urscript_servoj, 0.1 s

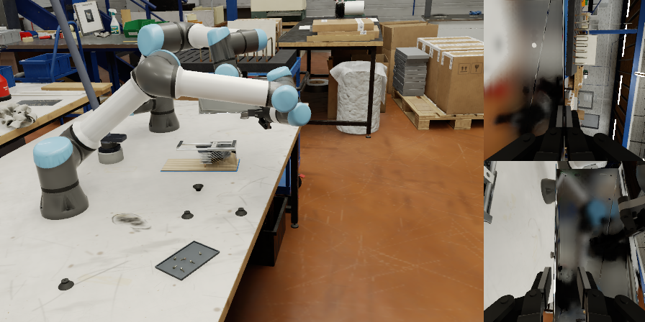R joints 12 53 47 29 31 -67, 620 43 218, -65 74 -17, -3 20 98, 30. L joints 37 44 45 16 134 78, 519 119 328, -15 97 -21, -3 21 98, 1. Camera 982 -1584 703, -24 89 -38, 97 24 -4
servoj([0.2030, 0.9248, 0.8141, 0.5076, 0.5410, -1.1650]) # right
rq_move(164) # right
servoj([0.6392, 0.7699, 0.7868, 0.2730, 2.3318, 1.3684]) # left
rq_move(253) # left

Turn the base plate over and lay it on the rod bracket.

servoj([0.2391, 0.8760, 0.9491, 0.6132, 0.5117, -1.1432]) # right
rq_move(176) # right
servoj([0.6396, 0.7710, 0.7835, 0.2692, 2.3321, 1.3701]) # left
rq_move(255) # left
